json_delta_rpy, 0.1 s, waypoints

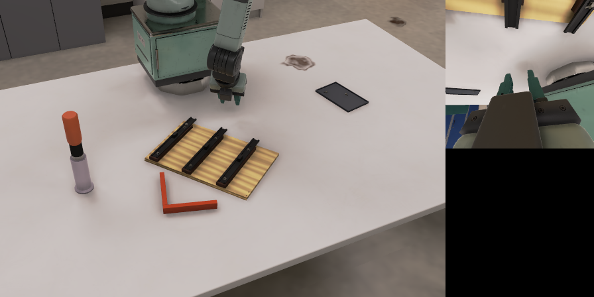R 279 46 82, -42 30 -85, -59 -81 0, 34. Camera 1382 -508 884, -70 34 -63, 42 91 2

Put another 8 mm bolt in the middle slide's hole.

{"arm": {"position": {"x": 5.3, "y": 69.4, "z": 4.4}, "rotation": {"roll": 6.2, "pitch": 8.0, "yaw": 19.5}}}
